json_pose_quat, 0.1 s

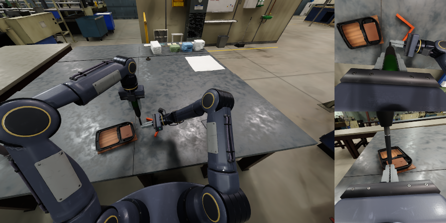R 504 71 100, 1 97 -24, 100 -1 0, 2. L 505 83 270, -1 0 -100, 0 -100 0, 30. Base. Head -9 46. Camera 53 -13 686, 68 -11 -72, -16 -99 0
{"right": {"position": [0.504, 0.071, 0.100], "rotation": [0.433, -0.559, -0.556, -0.436], "gripper": 0.002}, "left": {"position": [0.505, 0.083, 0.270], "rotation": [0.002, 1.000, -0.002, -0.005], "gripper": 0.030}, "base": [0.000, 0.000, 0.000], "head": [-0.159, 0.803]}

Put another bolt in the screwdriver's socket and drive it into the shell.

{"right": {"rotation": [0.434, -0.559, -0.556, -0.437], "gripper": 0.000}, "left": {"gripper": 0.000}}
